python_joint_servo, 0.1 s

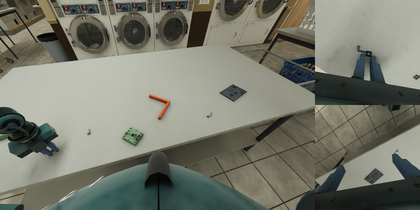R joints -5 117 21 94 119 -102 13, 369 -454 345, 0 0 -100, 0 100 0, 110. L joints 90 93 -113 118 -102 69 76, 308 428 12, 0 0 -100, 75 -66 0, 12. Torso joints 321. Base. Head 0 46. Camera 110 0 490, 69 0 -72, 1 -100 0
right.servo_j([-0.082, 2.043, 0.362, 1.638, 2.069, -1.779, 0.227])
right.gripper.move(0.110)
left.servo_j([1.564, 1.623, -1.971, 2.066, -1.773, 1.213, 1.323])
left.gripper.move(0.012)
torso.move(0.321)
base.move(0.000, 0.000, 0.000)
head.move(0.006, 0.804)

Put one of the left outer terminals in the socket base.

right.servo_j([-0.083, 2.043, 0.362, 1.638, 2.070, -1.779, 0.227])
left.servo_j([1.562, 1.622, -1.973, 2.065, -1.775, 1.210, 1.324])
left.gripper.move(0.009)
